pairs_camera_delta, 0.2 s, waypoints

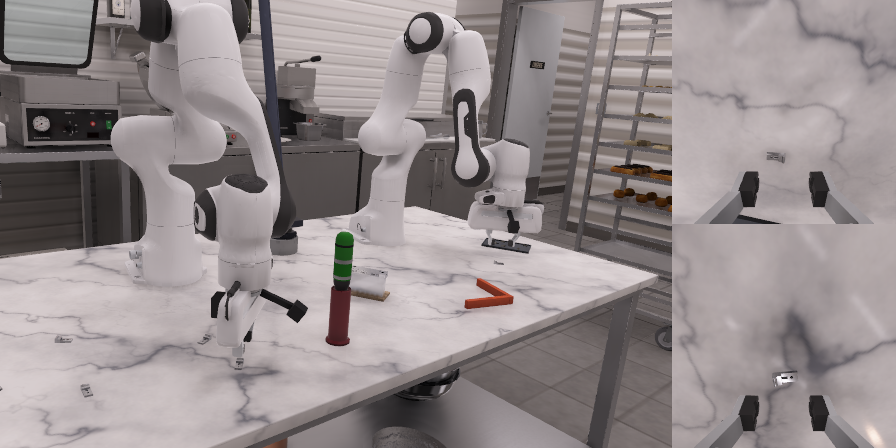R -161 203 992, -6 97 25, -11 25 -96, 42. L 471 50 1628, -7 97 24, -100 -7 2, 42. Camera 1257, 6 -97 -25

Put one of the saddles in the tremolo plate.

R: position x=+0 y=+4 z=+0 rotation rx=-0.3 ry=+0.2 rz=-0.1 | L: position x=+6 y=+15 z=+28 rotation rx=+0.2 ry=+3.0 rz=+0.4
